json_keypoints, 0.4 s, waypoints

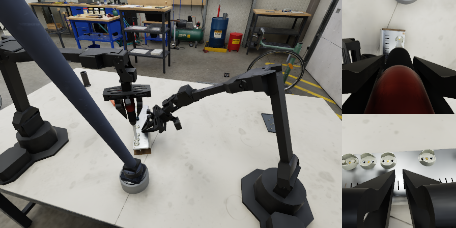R 208 44 52, -27 65 -71, 92 39 0, 9. L 130 48 193, 0 -2 -100, -40 92 -2, 34. Camera -310 -211 571, 77 20 -60, 26 -97 1
{"right": {"points": [239.9, -34.2, 137.1, 194.1, 38.3, 52.0, 221.0, 49.6, 52.1]}, "left": {"points": [129.9, 49.9, 313.3, 119.7, 72.8, 192.8, 141.3, 22.8, 193.8]}}

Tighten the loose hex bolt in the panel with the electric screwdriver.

{"right": {"points": [240.1, -34.3, 137.1, 194.0, 38.2, 52.0, 221.1, 49.5, 52.1]}, "left": {"points": [128.6, 50.5, 304.4, 119.1, 68.2, 184.1, 136.2, 28.2, 184.7]}}
